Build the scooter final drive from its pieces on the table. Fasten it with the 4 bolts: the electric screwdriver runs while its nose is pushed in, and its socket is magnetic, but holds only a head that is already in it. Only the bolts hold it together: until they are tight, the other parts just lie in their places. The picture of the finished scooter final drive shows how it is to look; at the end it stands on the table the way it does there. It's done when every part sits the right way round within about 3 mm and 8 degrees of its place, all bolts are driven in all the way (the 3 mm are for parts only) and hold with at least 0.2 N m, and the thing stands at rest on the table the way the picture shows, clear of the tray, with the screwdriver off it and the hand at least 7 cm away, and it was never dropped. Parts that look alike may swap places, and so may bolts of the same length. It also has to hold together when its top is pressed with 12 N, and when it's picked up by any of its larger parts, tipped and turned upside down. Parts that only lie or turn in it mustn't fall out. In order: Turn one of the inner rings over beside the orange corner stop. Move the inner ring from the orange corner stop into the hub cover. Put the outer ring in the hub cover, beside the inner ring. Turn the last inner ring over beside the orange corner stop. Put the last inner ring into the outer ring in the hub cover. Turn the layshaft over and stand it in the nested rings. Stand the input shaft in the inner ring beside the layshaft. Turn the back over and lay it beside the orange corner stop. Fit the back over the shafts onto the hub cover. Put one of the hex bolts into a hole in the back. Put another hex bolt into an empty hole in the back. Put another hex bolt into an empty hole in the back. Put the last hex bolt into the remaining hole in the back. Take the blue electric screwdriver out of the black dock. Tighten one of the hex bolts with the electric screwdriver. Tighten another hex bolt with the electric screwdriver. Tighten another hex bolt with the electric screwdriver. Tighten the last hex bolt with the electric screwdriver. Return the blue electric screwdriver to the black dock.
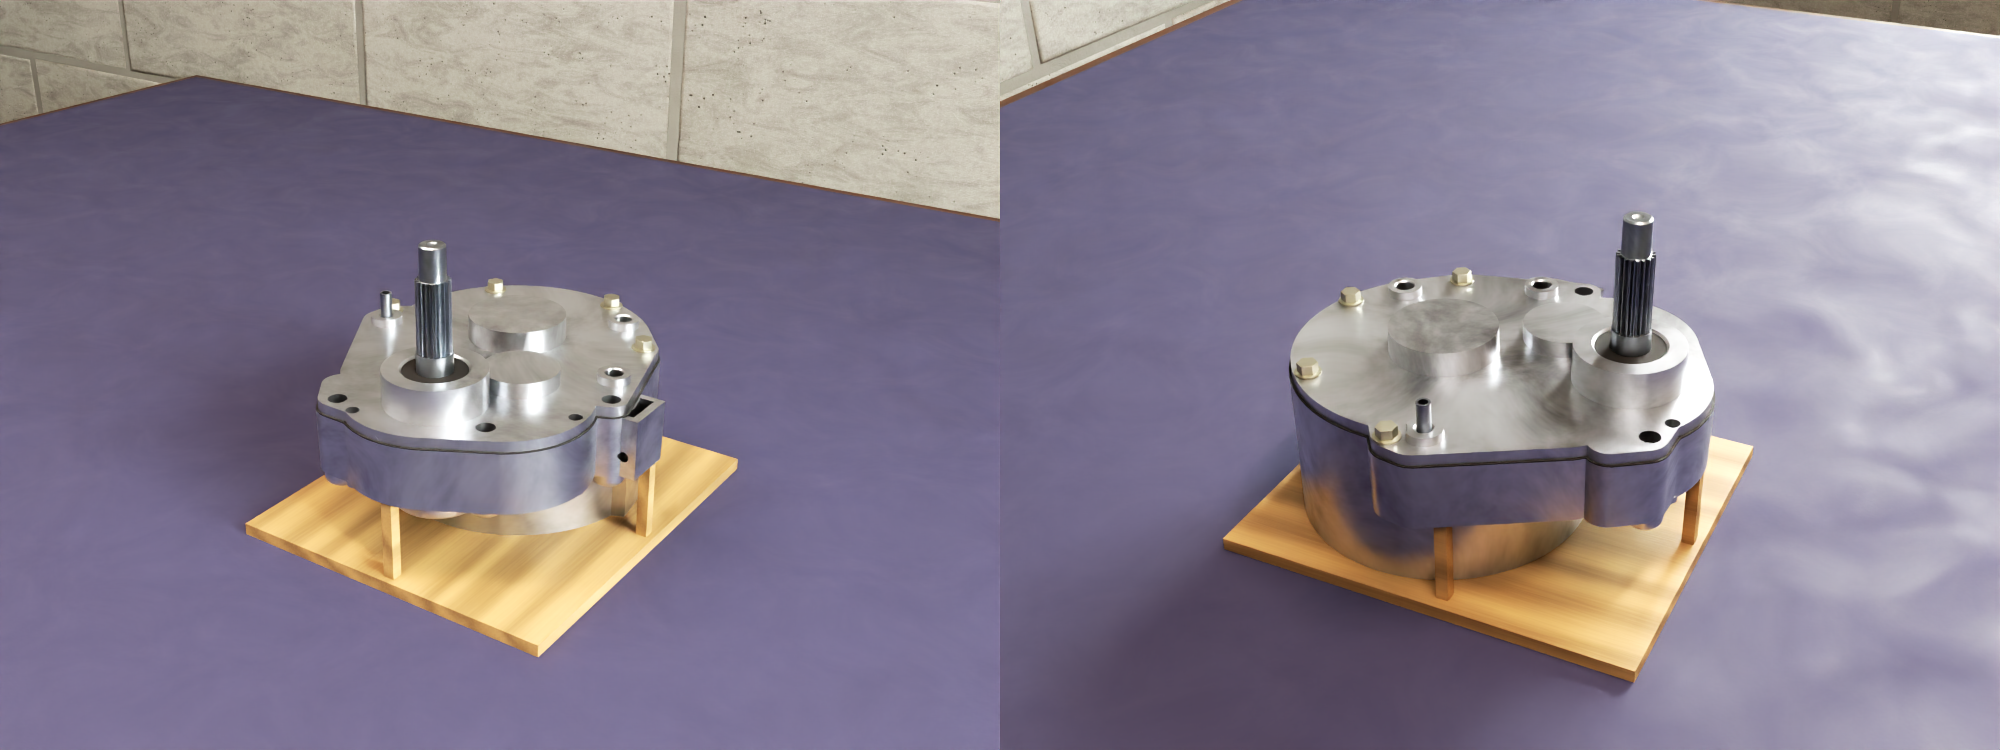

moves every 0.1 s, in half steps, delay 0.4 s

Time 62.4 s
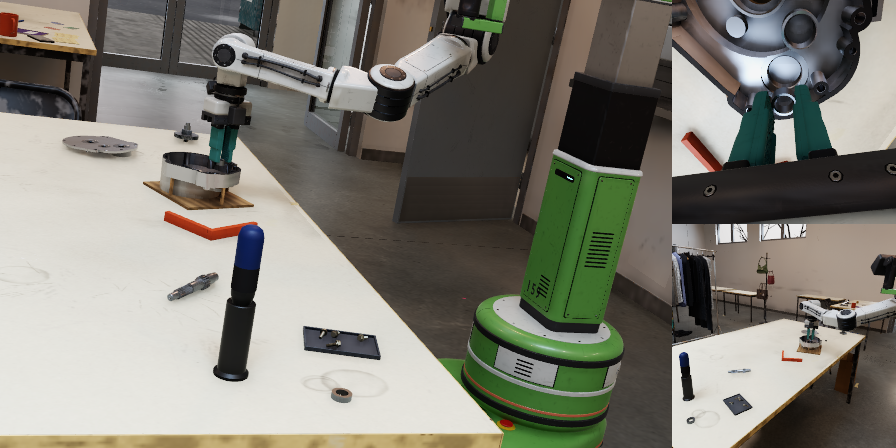C516 R456613745500600499575501566020e536559726

R499510502
R501510502
R500510500
R500510500
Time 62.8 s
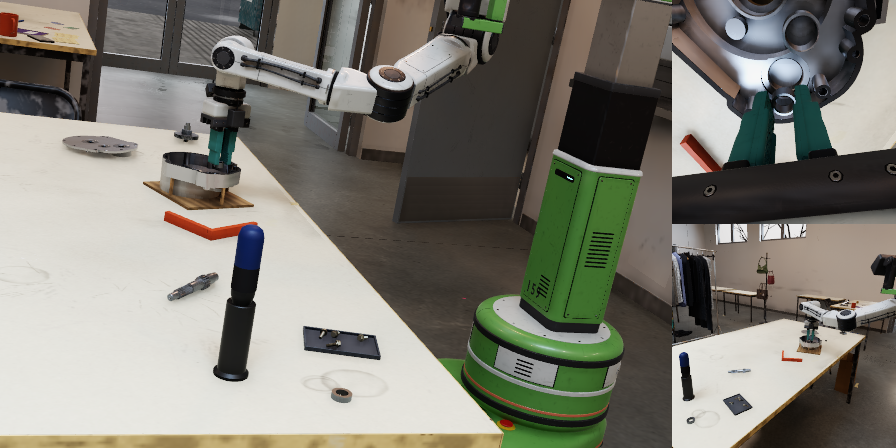C516 R455615745500600499575501566020e536560726

R500510500
R500510500
R500510500
R500510500
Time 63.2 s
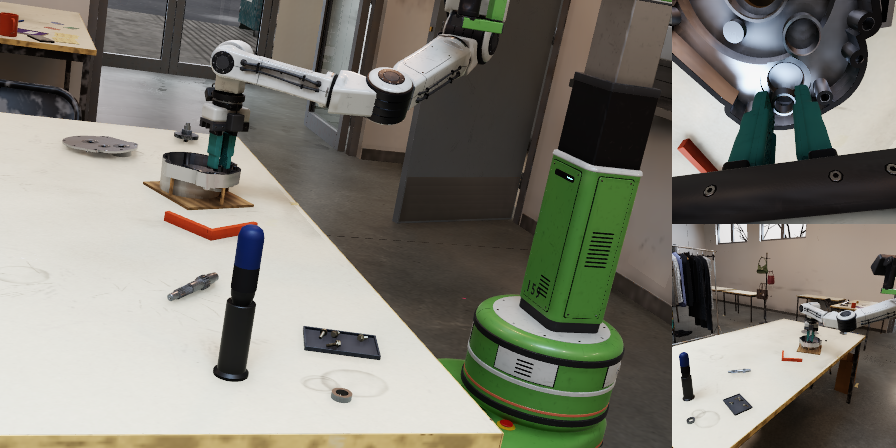C516 R455617745500600499575501566020e536562727

R502510499
R502510499
R500510500
R500512500
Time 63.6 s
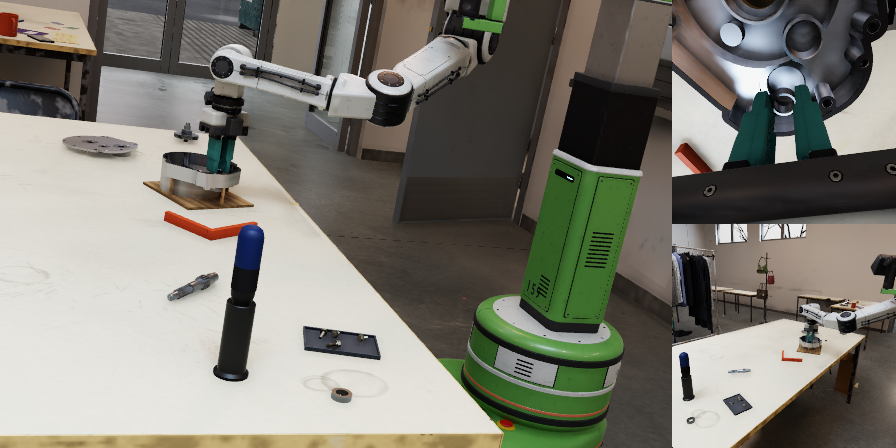C516 R455619745500600499575501566020e536563727

R500512500
R500512500
R500510500
R500508500
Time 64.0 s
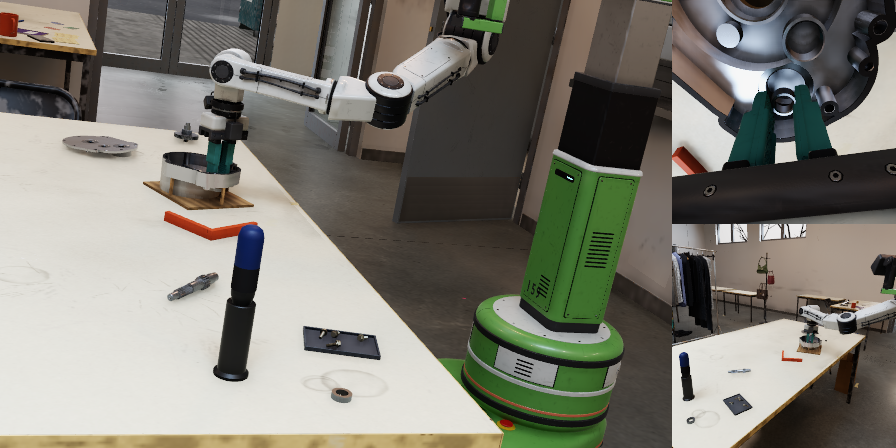C516 R455621745500600499575501566020e536564727

R500504500
R500502500
hold
hold
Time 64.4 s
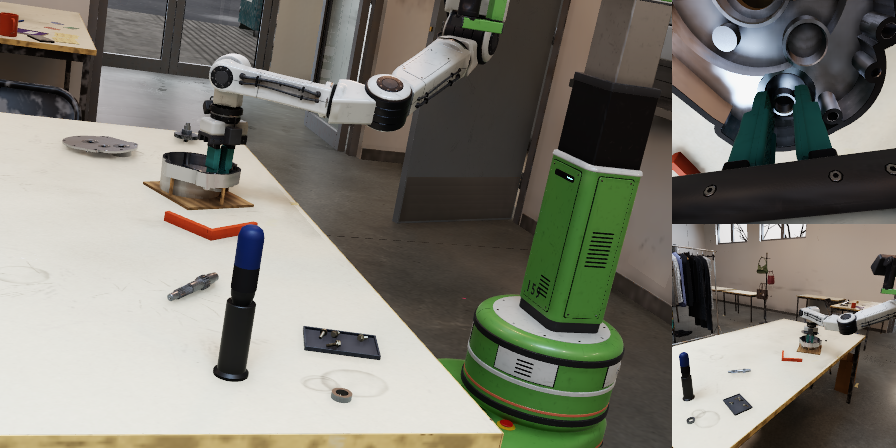C516 R455624745500600499575501566020e536565728

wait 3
R501500502500500500515
R501500502500500500506
hold
hold
R502498499
R502490499
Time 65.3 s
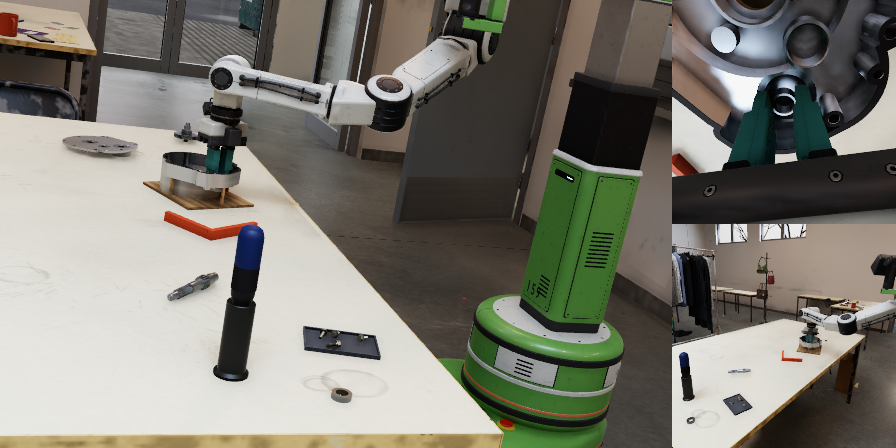C516 R455625745500600499575501566020e536565728

R502482499
R500468500e497482490
R502458499
R502452499
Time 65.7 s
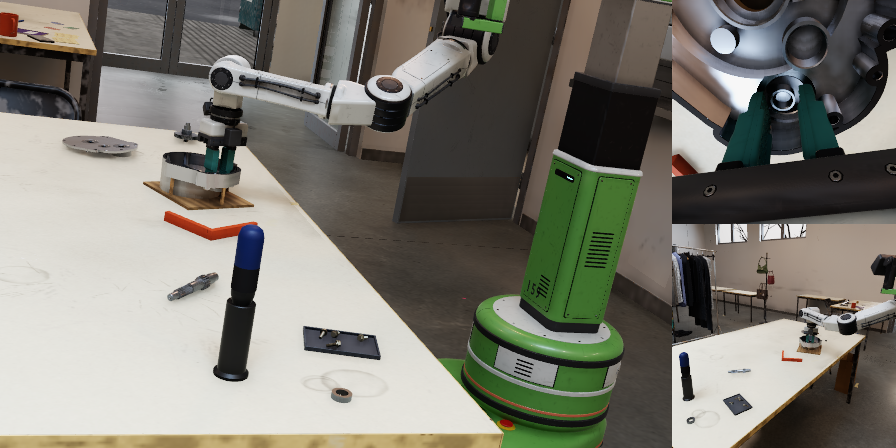C516 R455625745500600499575501566026e536565728

R499454498
R498464501
R498474501
hold
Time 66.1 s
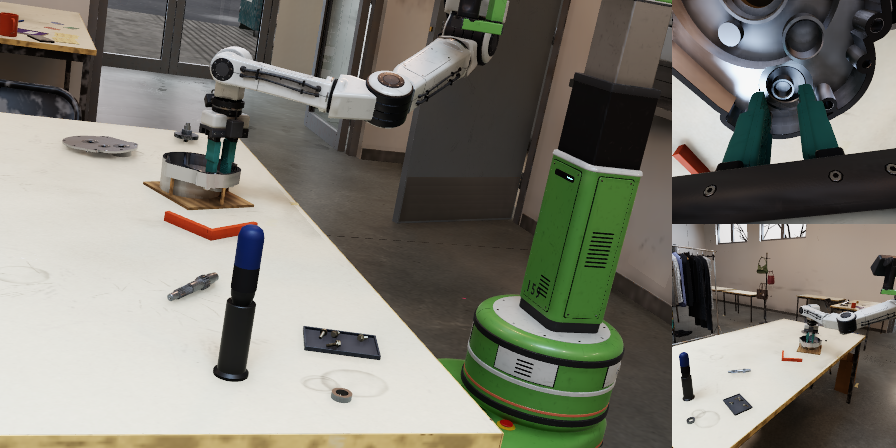C516 R455618745499600499575501566026e536561726

R500496500
hold
hold
hold
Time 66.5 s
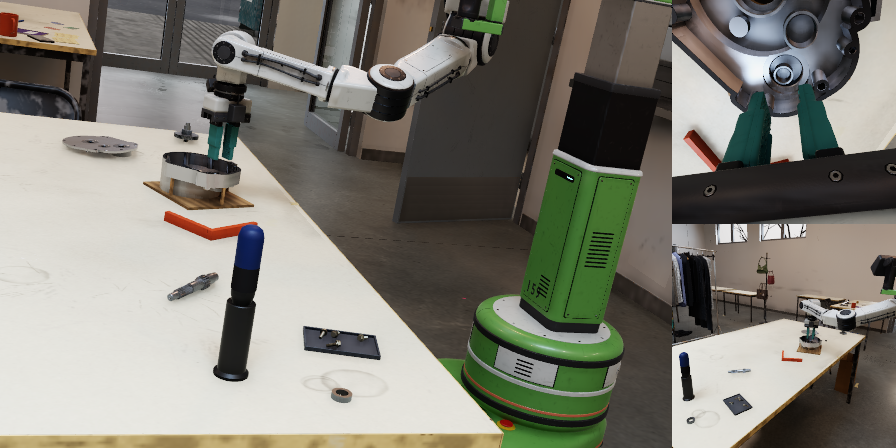C516 R455611745499600499575501566026e535559725

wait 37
B501502500
B503508500
B505517500
B507525500
B510532499
B512539499
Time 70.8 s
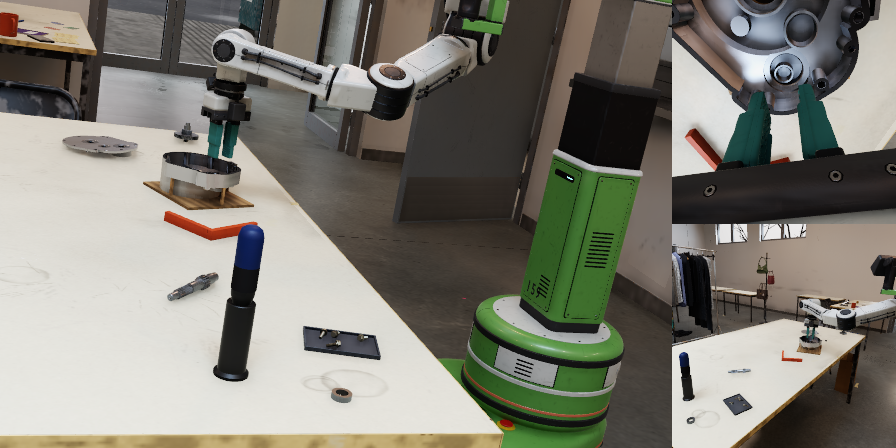C516 R455611744500600499575501566026e535559725

B514546500
B516552500
R500500500 B518557499
B519561499
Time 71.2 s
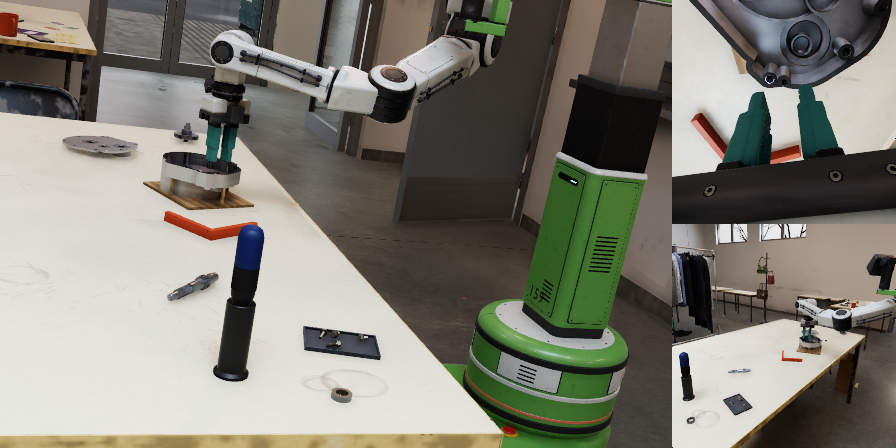C516 R455611734500600499575501566026e535559714

B520564500
B520566500
B521568499
B521567499
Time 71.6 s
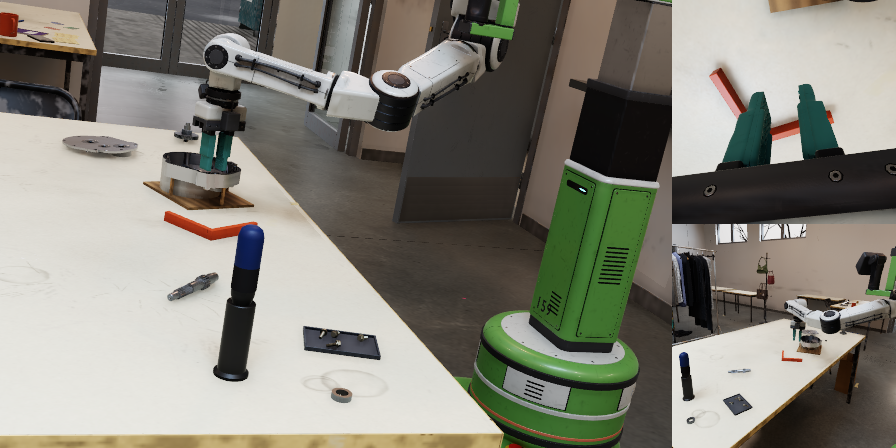C516 R455611711500600499576501566026e535559692

B520565499
B519563499
B518560500
B517556500
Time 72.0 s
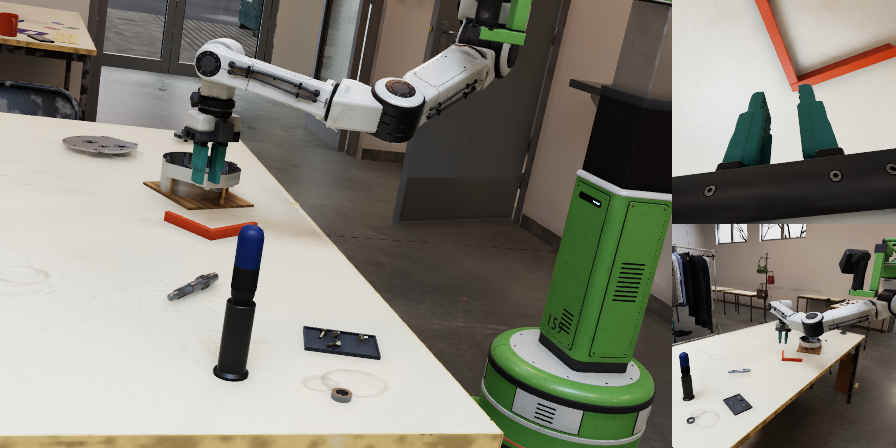C516 R454611678500600499576501565026e534559654

B516550499
B514544499
B511537500
B509530500
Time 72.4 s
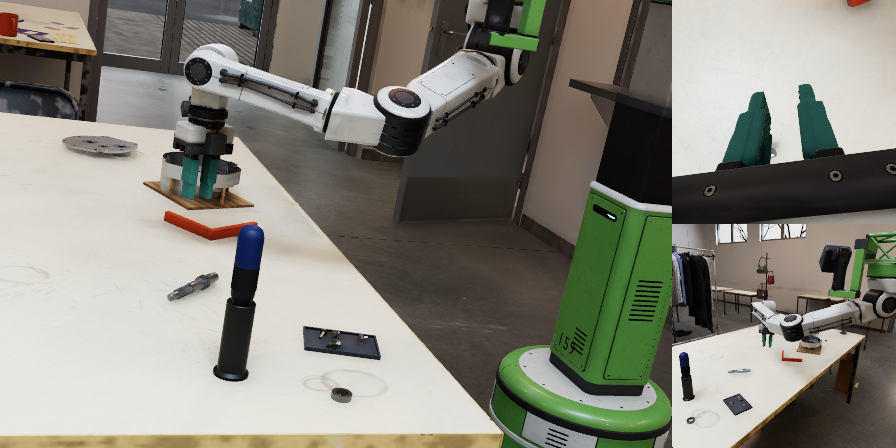C516 R454611650500600499576501565026e534559627

B507522500
B504513500
hold
hold
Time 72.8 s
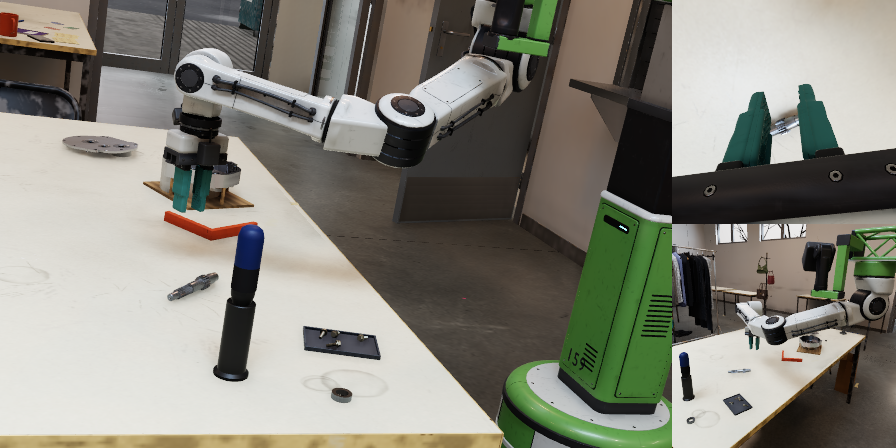C516 R454611631500600499576501565026e534559610

hold
hold
hold
hold
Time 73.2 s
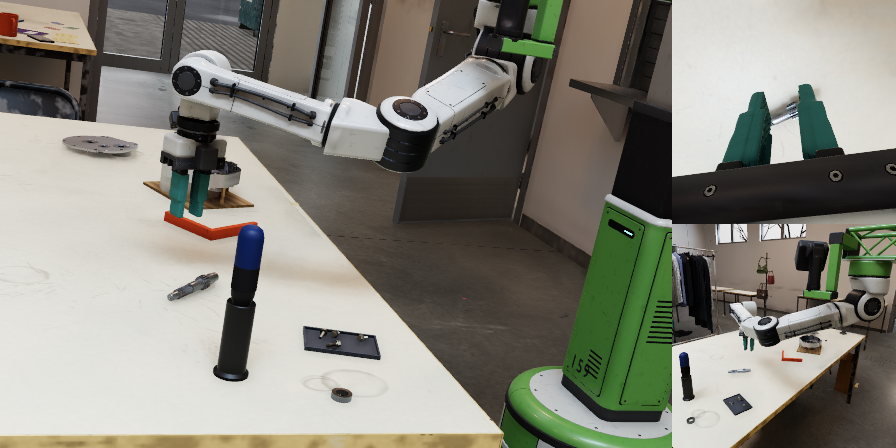C516 R454611626500600499576501565026e534559607

hold
hold
hold
hold
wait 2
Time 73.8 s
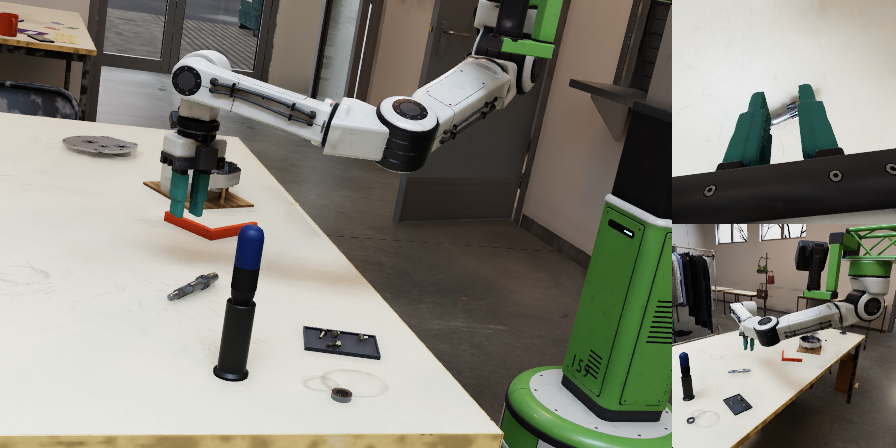C516 R454611626500600499576501565026e534559607

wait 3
R501496498500500500534
R506488492
R512478482500502500500
R524468468500504500500
R535458455500506500500
R545452439500508500500
R553452429500510500500e556472463
R559456421500510500500
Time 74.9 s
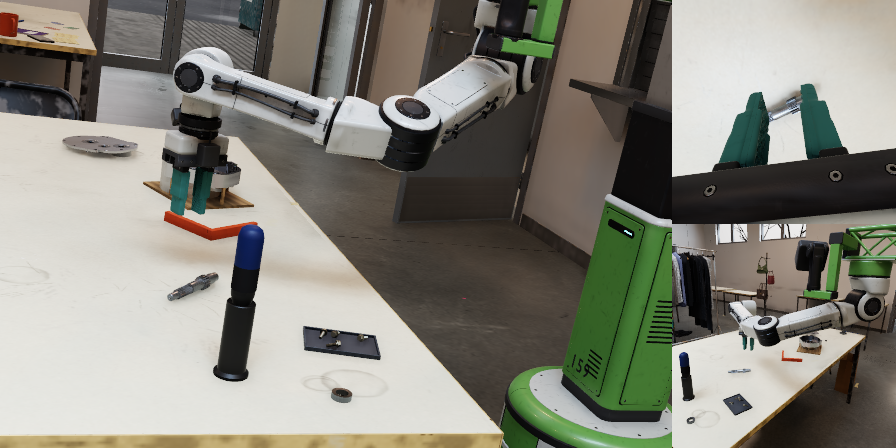C516 R455608624500600499577501564039e536558604

R562462418500510500500e566460462
R563474415499510498500e567460466
R563482413499512498500
R563490413502512499500
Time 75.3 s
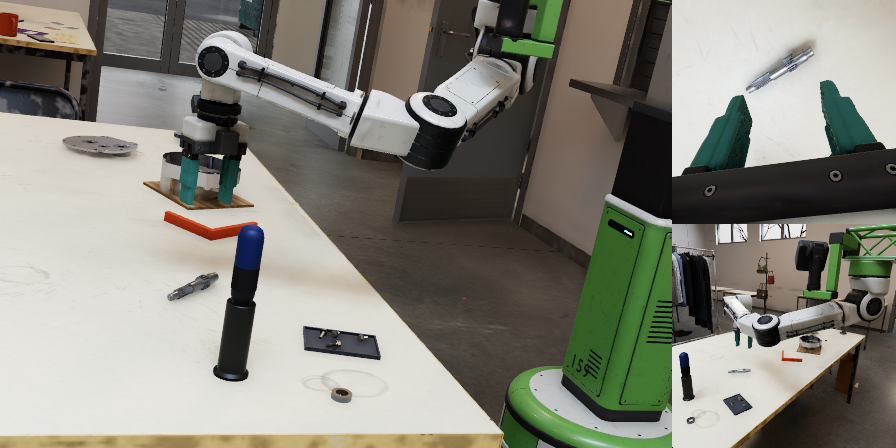C516 R465598611499600499580501560060e548553597

R565492413502510499500e562490482
R565496413500510500500
R565500415498512501500
R565508413500512500500e554494493
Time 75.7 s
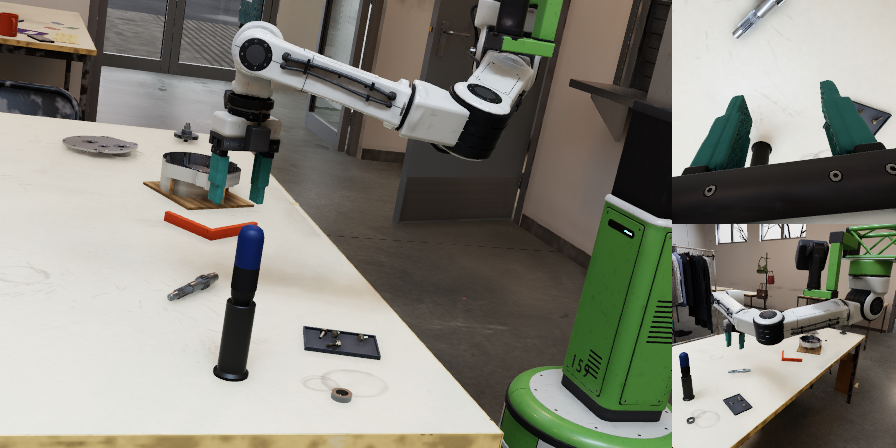C516 R478593593500600499585501553060e561547591

R565516413499510498500
R563520415499510498500
R563526422500510500500
R562534424500510500500
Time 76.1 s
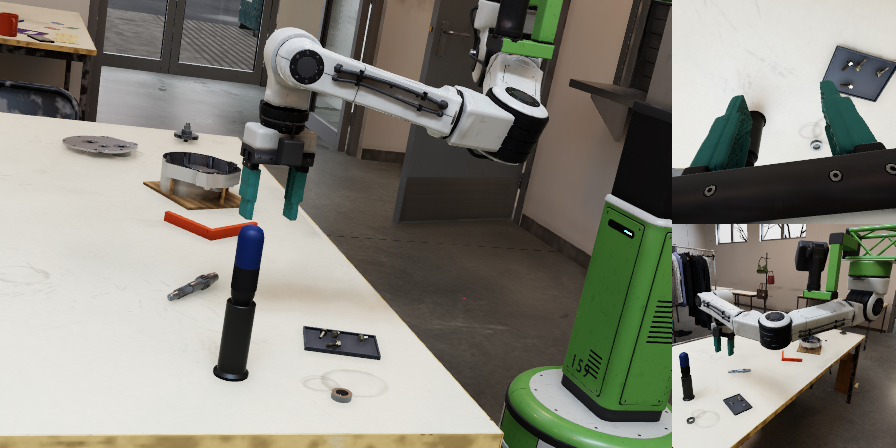C516 R492593575499600499589501546060e574546589

R558544425498510501500e527508501
R553556429498510501500
R549564432498508501500
R543574440500508500500
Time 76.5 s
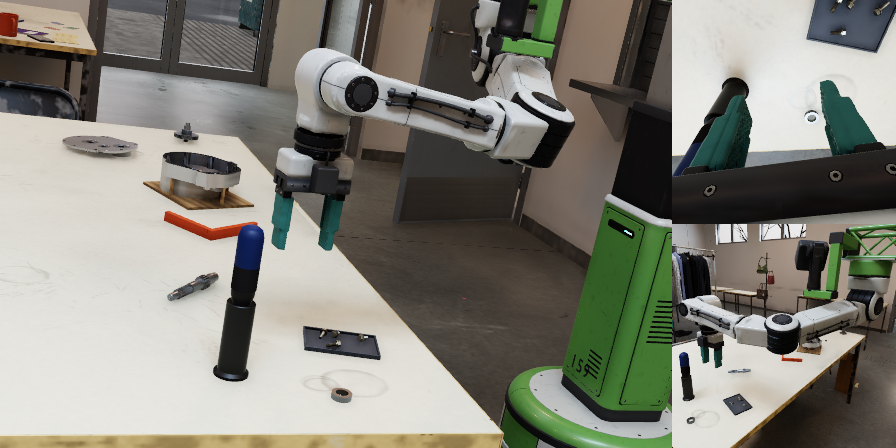C516 R503597559500600500592500540060e580547589

R536576450500506500500
R526576461500504500500
R518564470498504501500
R513546480
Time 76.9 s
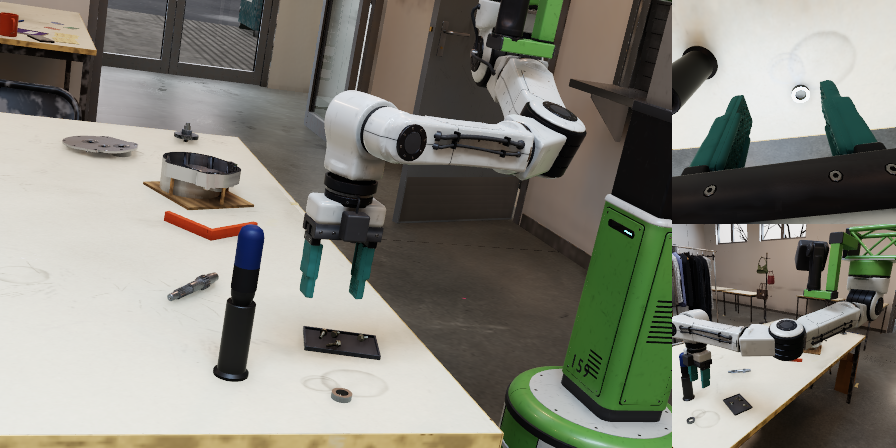C516 R516610543500600500595500533060e584551590

R507528490
hold
hold
R500498500
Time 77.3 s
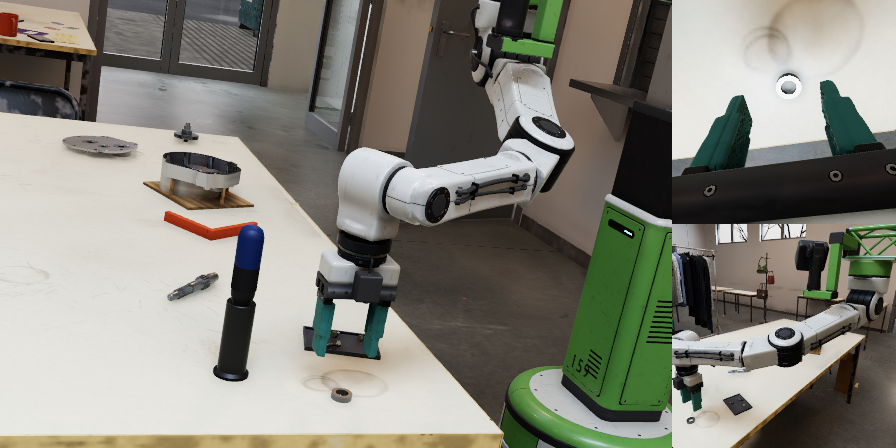C516 R521625535500600500596500529060e581557591

hold
hold
hold
hold
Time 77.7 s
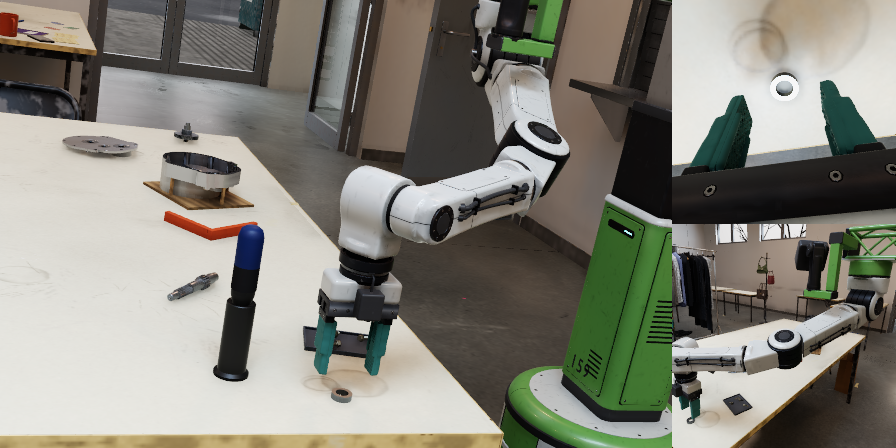C516 R522627534500600499596500529060e580558591

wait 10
R500502500500500500496
R500508500
R500516500
R500524500
R500528500
R500528500
R500524500500500500496
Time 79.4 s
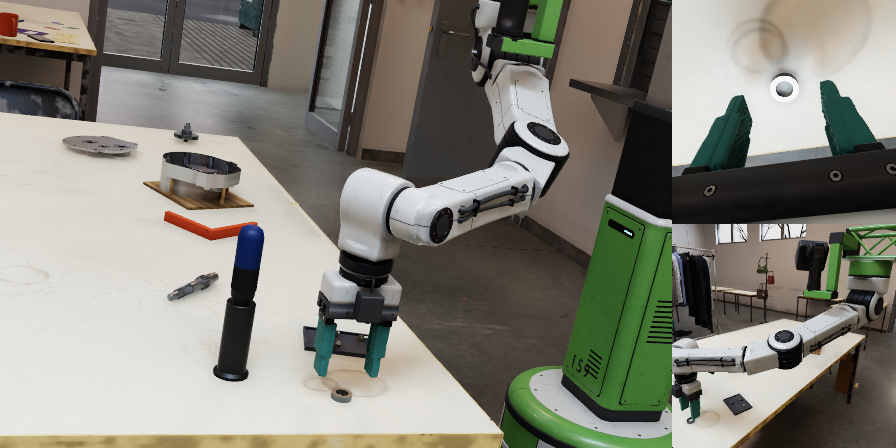C516 R522629534500600499596500529060e580558592

R500516500
R499508498500500500496
hold
R500500500500500500495
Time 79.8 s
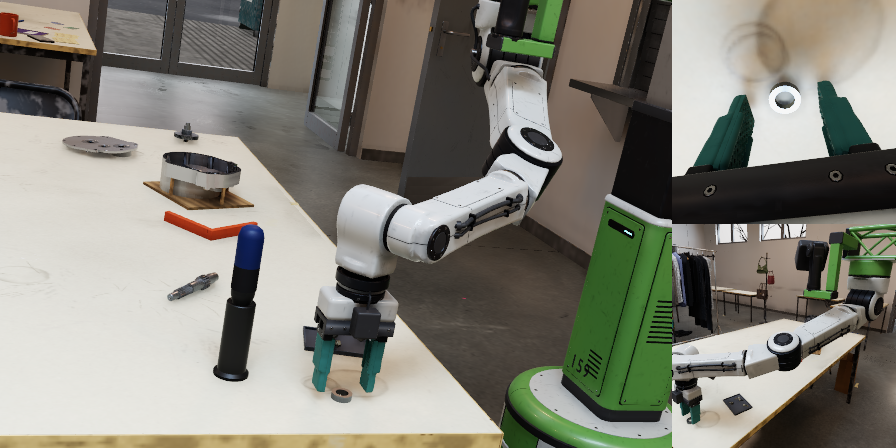C516 R522634534500600500596500529053e578560592

hold
R501498502500500500496
hold
R500500500500500500496
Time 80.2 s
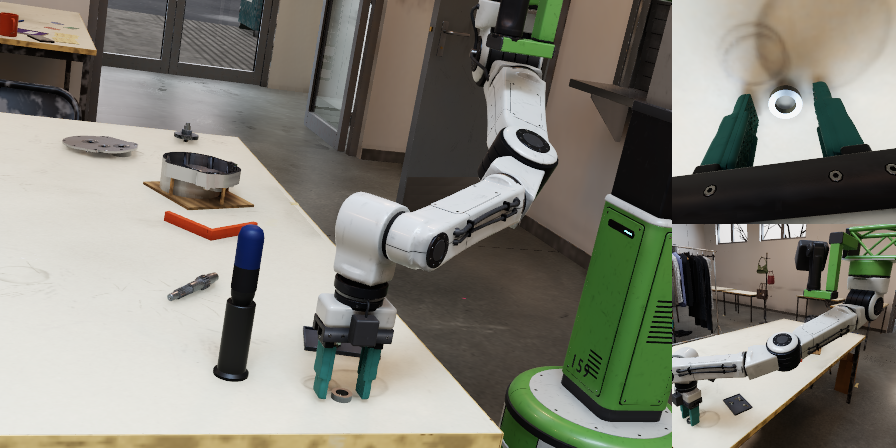C516 R522636534500600500596500529044e577561593

hold
R500500500500500500496
hold
R500498500500500500496
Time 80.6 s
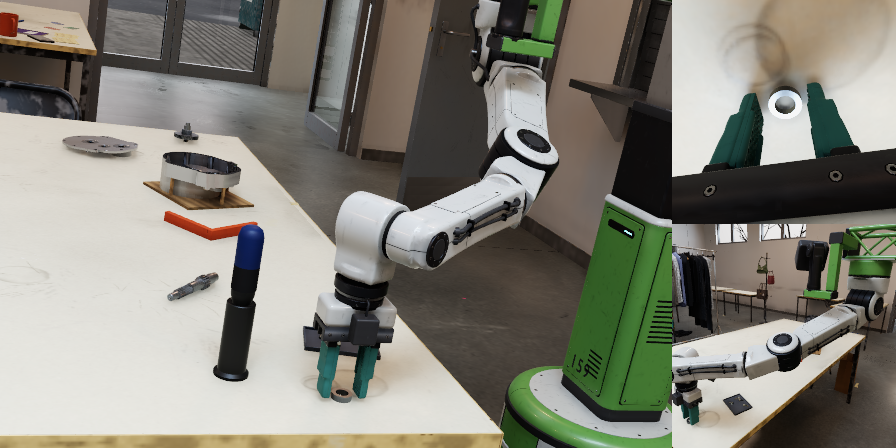C516 R522636534500600500596500529036e577561593

hold
R500498500500500500496
hold
R500500500500500500496
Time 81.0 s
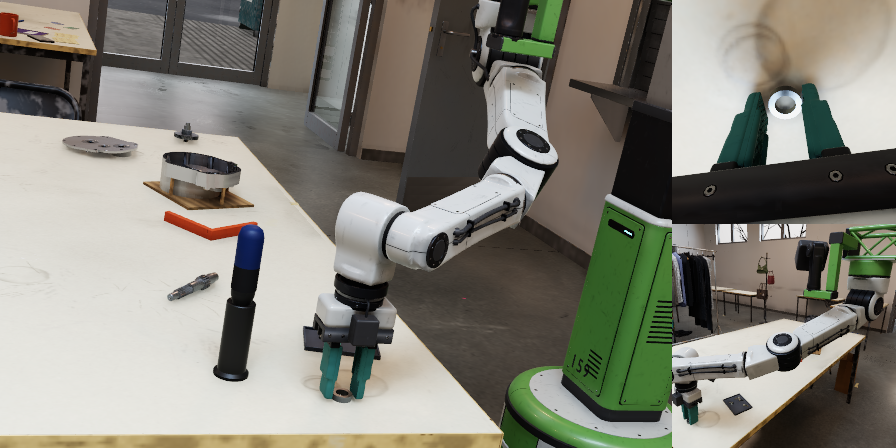C516 R522636534500600500596500529028e577561593

hold
R500500500500500500505
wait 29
R500492500
R500482500
R502462499
R502446499
R500436500
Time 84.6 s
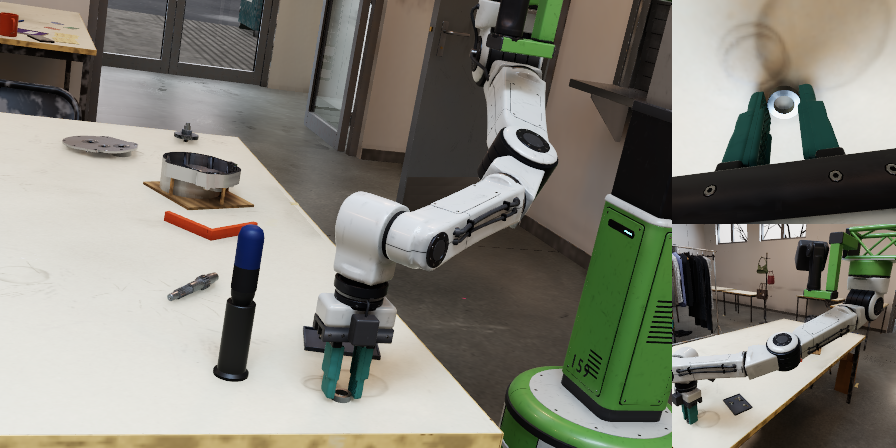C516 R522636534500600500596500529027e577561593

R500438500
R500448500e512470490
R501462502
R501478502
